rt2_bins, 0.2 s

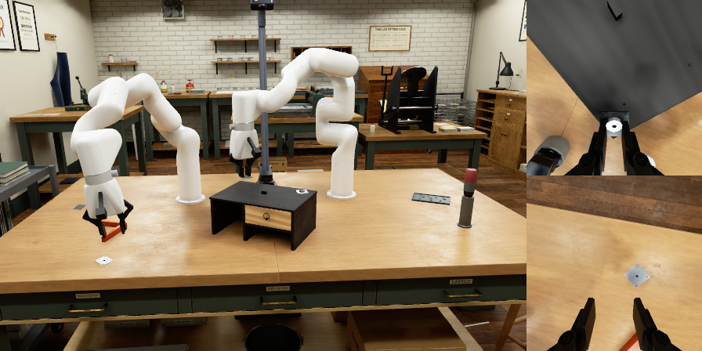R 595 -490 104, -3 12 -99, 18 -98 -12, 48. L 295 -92 192, 0 0 -100, 46 -89 0, 19. Camera 1756 -84 585, -96 4 -27, 5 100 -1

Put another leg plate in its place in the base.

0 137 110 114 113 124 128 116 128 128 128 128 128 128 255
